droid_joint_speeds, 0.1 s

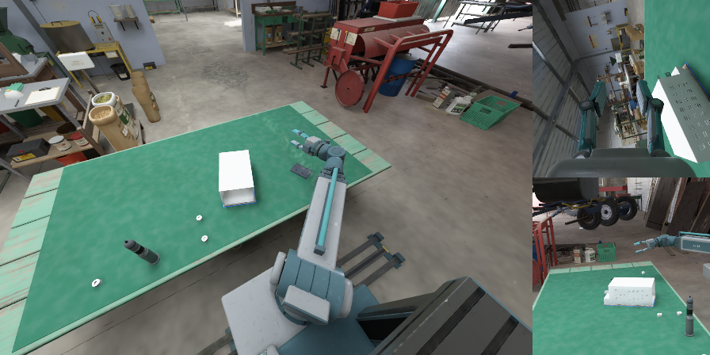R joints 50 91 9 2 80 -61 14, 574 -318 284, 97 18 -14, -17 13 -98, 44. Torso joints 580. Base. Head -28 50. Camera 23 133 806, 57 -31 -76, -47 -88 0

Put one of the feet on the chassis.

[-0.30, 0.09, -0.010, 0.003, -0.26, -0.41, 0.39, 0.54, 0.000, 0.000, 0.000, 0.00, 0.00, 0.00]
